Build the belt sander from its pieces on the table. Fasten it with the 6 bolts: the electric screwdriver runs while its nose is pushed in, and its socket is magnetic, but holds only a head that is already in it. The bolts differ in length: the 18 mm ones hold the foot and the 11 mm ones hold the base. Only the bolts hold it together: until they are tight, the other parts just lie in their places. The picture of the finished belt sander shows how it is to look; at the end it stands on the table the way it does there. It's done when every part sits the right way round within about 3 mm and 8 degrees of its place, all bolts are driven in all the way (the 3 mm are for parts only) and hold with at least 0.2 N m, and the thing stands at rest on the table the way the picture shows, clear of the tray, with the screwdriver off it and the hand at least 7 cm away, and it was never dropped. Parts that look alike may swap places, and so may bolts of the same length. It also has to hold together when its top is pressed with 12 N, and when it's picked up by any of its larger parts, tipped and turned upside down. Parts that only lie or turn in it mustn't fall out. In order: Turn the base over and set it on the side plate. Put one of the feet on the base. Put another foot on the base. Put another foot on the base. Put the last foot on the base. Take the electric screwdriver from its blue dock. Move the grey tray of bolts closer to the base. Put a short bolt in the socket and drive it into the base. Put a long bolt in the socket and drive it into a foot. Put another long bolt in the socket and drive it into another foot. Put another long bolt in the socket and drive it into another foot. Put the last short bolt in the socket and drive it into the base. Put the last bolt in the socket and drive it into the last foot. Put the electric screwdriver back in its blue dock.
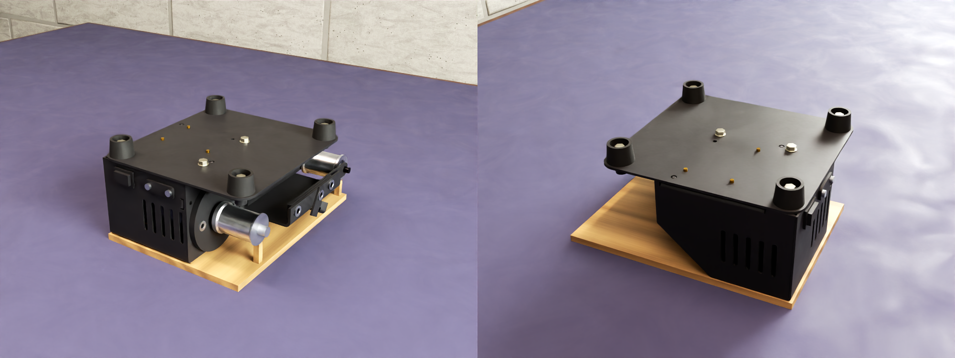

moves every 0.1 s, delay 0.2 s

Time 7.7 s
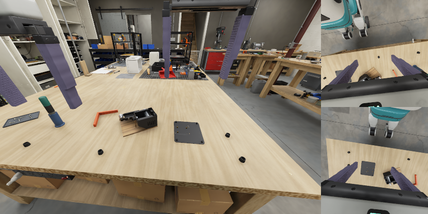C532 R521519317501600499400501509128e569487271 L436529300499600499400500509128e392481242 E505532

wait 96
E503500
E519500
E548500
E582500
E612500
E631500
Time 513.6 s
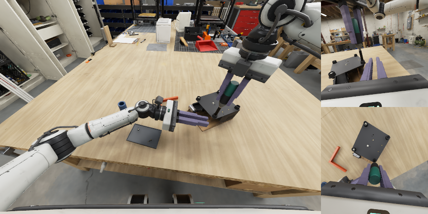C548 R560574323502600502567500426030e615534279 L546591311598507482482500402014e418582281 E500548

R500503500 L500498501
R501497500 L500492501e500491500
R501493500 L500488500
R500494500 L500491500e501489499
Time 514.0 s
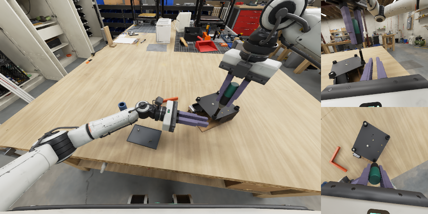C548 R560574324501600502567501426030e615534279 L546591311598507482482500402014e417581282 E500548

R500495500e499498501 L500497500
hold
hold
hold
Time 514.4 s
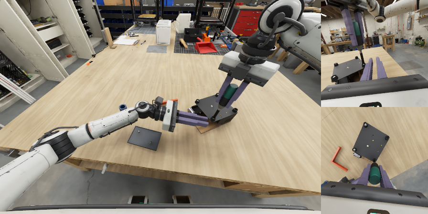C548 R560575324501600502567501426030e615536279 L546591311598508482482500402014e417582282 E500548

hold
hold
hold
hold
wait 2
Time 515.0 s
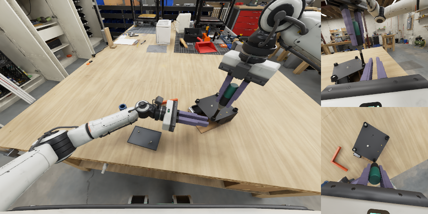C548 R560575324501600502567501426030e615536279 L546591311598507482482500402014e417582282 E500548

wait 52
R500498500 L496501500502502502504
R500497500e500495500 L487504499505505506500
R500495500 L477508500509508511500
R500493499e501491499 L467511500514511516500
R500492499 L460513500516513518497e482464516
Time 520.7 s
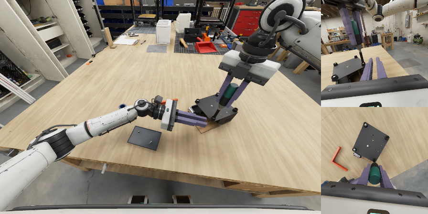C548 R560575324501600502567501426030e615535279 L542593311596515478477504403018e414577284 E500548

R500491500e500489499 L458512501516514519500
R499491500 L458512502515514520500
R499489499e501487498 L459508503516514520507
R499491496 L458511502516514520500
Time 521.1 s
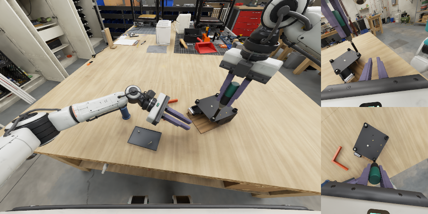C548 R561572323501600502567501426030e615531279 L525598311583546467456517412018e408561290 E500548

R499491496e501490498 L457511503516515520500
R498491494 L457511503516515520500
R497492491e502490497 L457512504516514519500
R496492489e502489495 L456512505517514520500
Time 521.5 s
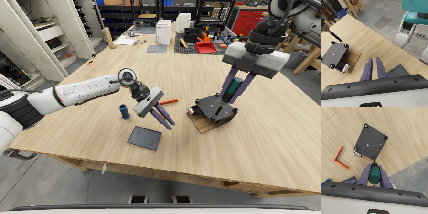C548 R560568322501600502567501426030e616528278 L503604313553578468430519431015e405549293 E500548

R496491488e502487494 L453511507518515521500
R496491488499501500500e502486494 L452511507517515522500
R495490488e502484494 L455510507517515521500
R495491487e502485493 L463512506514513517500
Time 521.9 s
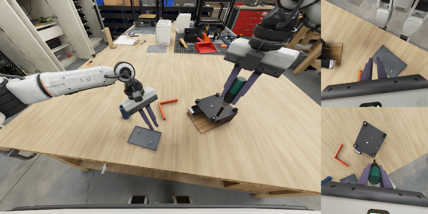C548 R558564317501600502567501426030e617521276 L486607315525595481414512450015e403538292 E500548

R495491488e502485493 L474512505510508512500
R496491490 L485513502506504507500
R497493491 L495514500502502503500
R498496494 L500513499
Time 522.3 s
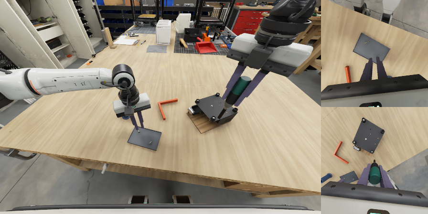C548 R556560311501600501567501425030e617516273 L471613318500600498406499466015e401535292 E500548

hold
hold
R500499499
hold
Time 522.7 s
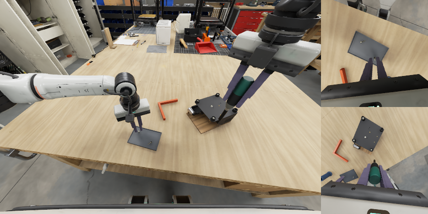C548 R556560310501600501567500426030e617515273 L471616318499600498406499467015e402537292 E500548

R500499500
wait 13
L500501500
L500504500
L500507500
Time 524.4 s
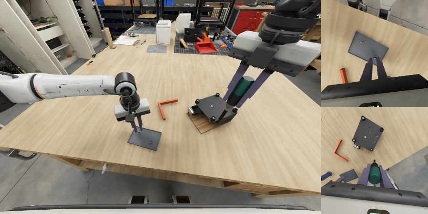C548 R556560310501600501567500426030e617515273 L471616318499600498406499467015e402537292 E500548

L499510500
L499511500
L499510500
L500508500
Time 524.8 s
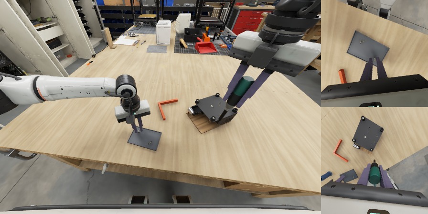C548 R556560310501600501567500426030e617515273 L471620318499600498406499467015e402539292 E500548

L500506500
L500505500
hold
hold
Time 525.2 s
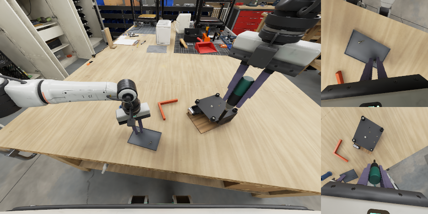C548 R556560310501600501567500426030e617515273 L471623318499600498406499467015e402540292 E500548

L500501500500500500495
hold
hold
L499501500500500500497
L499501500500500500497
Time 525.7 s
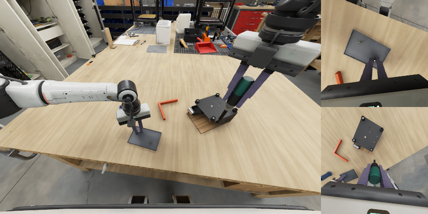C548 R556560310501600501567500426030e617515273 L471623318499600498406499467010e402540292 E500548

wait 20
L499500500
L500497500
L500494499
L502491496
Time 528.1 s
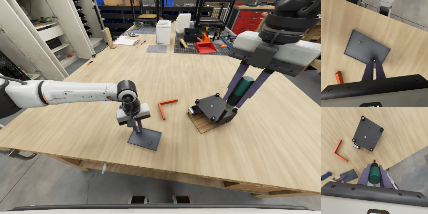C548 R556560310501600501567500426030e617515273 L471623318499600498406499467009e402540292 E500548

L503492494
L503497493
L502502494
L501505496
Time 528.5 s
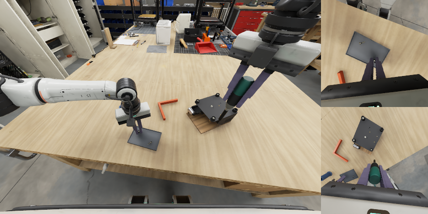C548 R556559310501600501567500426030e617515273 L472620316499600498406499467009e402539292 E500548

L501507499
L500507500
L500505500500500500506
hold
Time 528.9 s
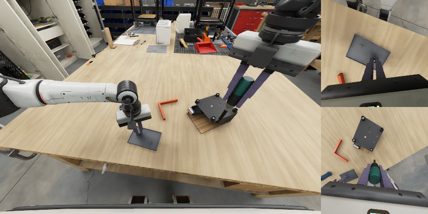C548 R556560310501600501567500426030e617515273 L472623315499600498406499467009e403540292 E500548

hold
L500500500
hold
hold
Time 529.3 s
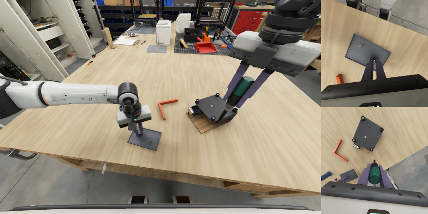C548 R556560310501600501567500426030e617515273 L472623315499600498406499467015e403541292 E500548

hold
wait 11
L500496500
L500490500
L498485503
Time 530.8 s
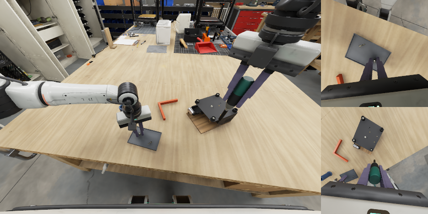C548 R556560310501600501567500426030e617515273 L472623315499600498406499467015e403540292 E500548

L496483509
L496486510500501500500
hold
L500499501
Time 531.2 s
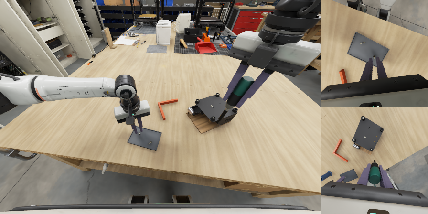C548 R556560310501600501567500426030e617515273 L471616317500600498406499467015e402537292 E500548

hold
hold
hold
hold
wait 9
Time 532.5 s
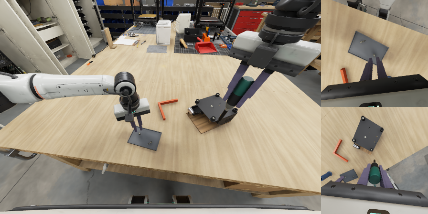C548 R556560310501600501567500426030e617515273 L471616318499600498405499468015e402537292 E500548

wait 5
L499501500
L499505500
L500509500
L500512501
L500513501
L500512500
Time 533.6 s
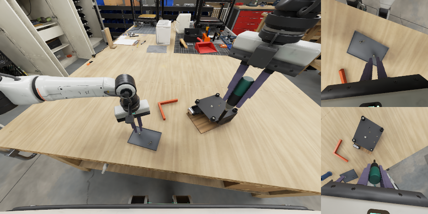C548 R556560310501600501567500426030e617515273 L471619318499600498405499468015e402539292 E500548

L500509500
L500506500
L500504500
hold
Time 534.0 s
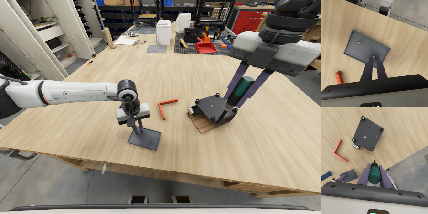C548 R556559310501600501567500426030e617515273 L471623318499600498405499468014e402541292 E500548

hold
L500503499499500500486
hold
hold
hold
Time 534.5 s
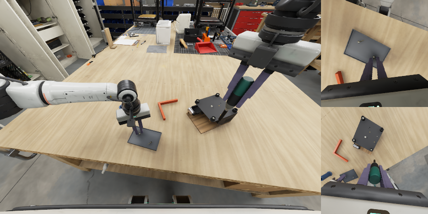C548 R556560310501600501567500426030e617515273 L471623318499600498405499468014e402541292 E500548

L499503499500500501500
hold
hold
hold
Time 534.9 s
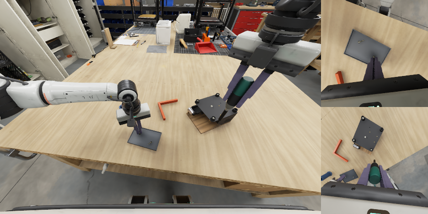C548 R556560310501600501567500426030e617515273 L471623318499600499405499468003e403541293 E500548

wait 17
L499502499
L499495499
L499486499
L503475499499499499500
L507471499498498498500
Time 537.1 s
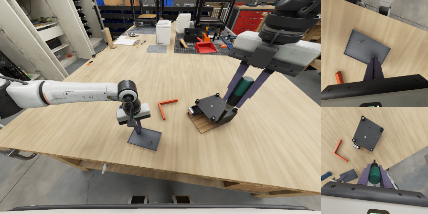C548 R556560310501600501567500426030e617515273 L471622318499600498405498468003e402539292 E500548

L516473497494495494500e502489501
L527478495490492489500
L538485494487489484500
L545490492485486481500
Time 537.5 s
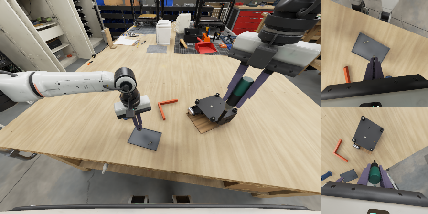C548 R556562310501600501567500426030e618516273 L476612317506600492407502462003e403538293 E500548

L549490492483484480500
L550490493483484479500
L550490494483484479500
L550489495483484479500
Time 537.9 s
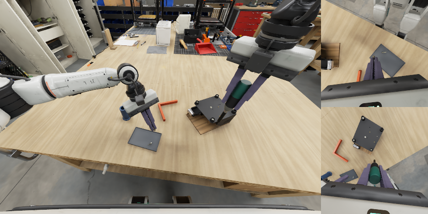C548 R556562310501600501567500426030e618516273 L496608314536589474421515441003e406547294 E500548

L550487496483484479500e505528498
L549486496483484479500
L547486496483484479500
L547486497483484478500
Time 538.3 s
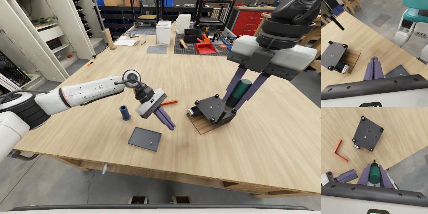C548 R556560310501600501567500426030e617515273 L518600312568565466443518420003e409557293 E500548

L552487497482483477500
L555486497482483477500
L546489497486486482500
L533493498491490489500
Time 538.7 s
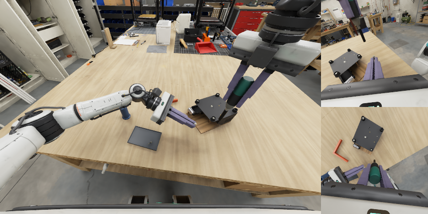C548 R556559310501600501567500426030e617515273 L540594310592529473469508405003e417574287 E500548

L523498498496495494500
L517501498
L510502498500500500500
hold
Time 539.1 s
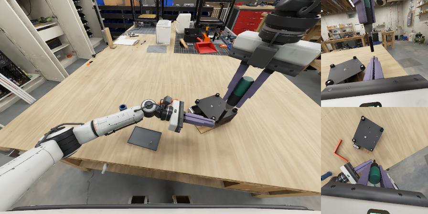C548 R556559310501600501567500426030e617515273 L553592309598512482482500402003e424582284 E500548

hold
hold
hold
hold
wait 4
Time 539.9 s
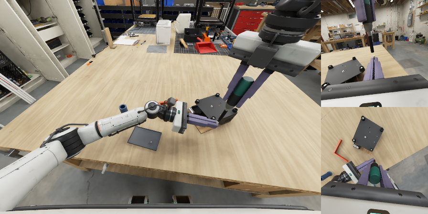C548 R556560310501600501567500426030e617515273 L555593309598513482482500402003e424582284 E500548

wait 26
R499502500
R498504499
R498506498
R498507498 L500499500
R499507499
R500506500
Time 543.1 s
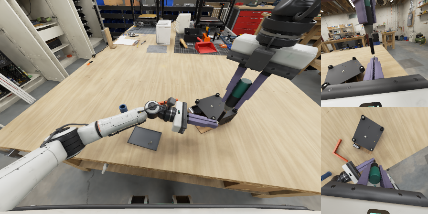C548 R555562309501600501567500426030e617516273 L555593309598513482482500402003e424581284 E500548

R500506500e502500498
R500507500
R500508500
R500508499
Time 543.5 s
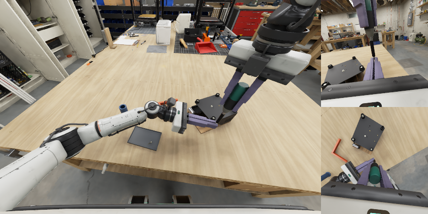C548 R555565309501600501567501426030e618517273 L555594309597514482482500402003e424581284 E500548

R500506499
R500504500500500501500
R500504500
hold
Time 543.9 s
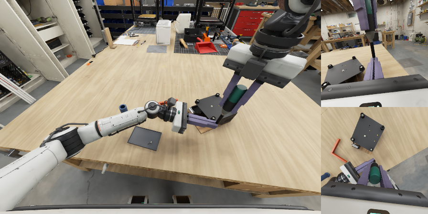C548 R555566309501600502567500426030e618517273 L555593309597514482481500402003e424581285 E500548

R500501499
R500498500
R499497500
R499498500
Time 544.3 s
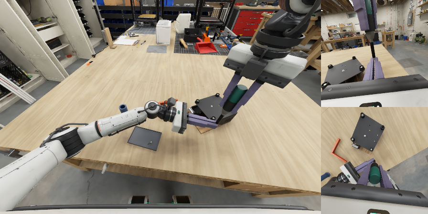C548 R555565309501600502567501426030e618517272 L555593309597514482481500402004e424581285 E500548

R499499500
hold
hold
hold
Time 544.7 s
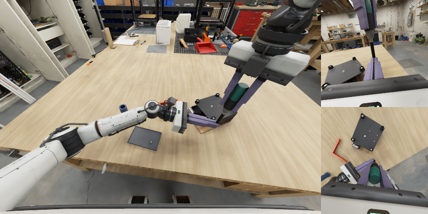C548 R555564309501600501567500426030e618517273 L555593309598513482482500402002e424581285 E500548

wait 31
L500500500500500500514
L500500500500500500512
hold
hold
hold
hold
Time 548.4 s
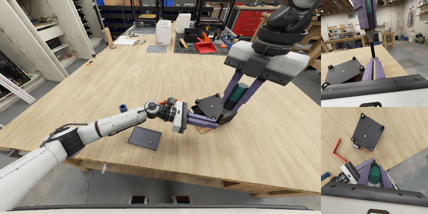C548 R555565309500600502567501426030e618517273 L555593309598513482482500402016e424581284 E500548

R501499499 L497501500
R503497499 L489501501
R504494500 L481500503
R507493502 L477499503
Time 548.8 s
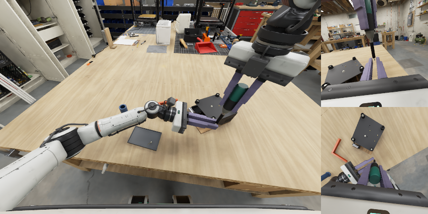C548 R555564309500600501567501426030e618517272 L554593309597513482482500402014e423582284 E500548

R511496509 L481500503
R516501524 L490500501
R521505536
R523506541
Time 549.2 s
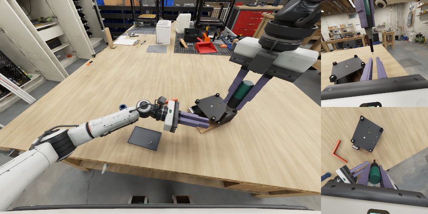C548 R559563312500600502567501426030e619517272 L546593311598513482482500402014e417581282 E500548

R523506542
R523506542
R523506542e489499512
R522507542
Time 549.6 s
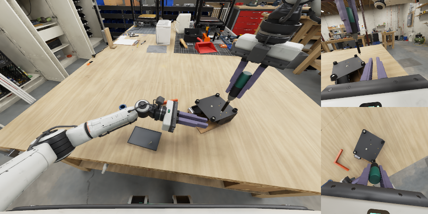C548 R570566332500600501567500425030e616519276 L545593310598513482482500402014e417581282 E500548

R520508539
R516512531
R511513520
R505513509
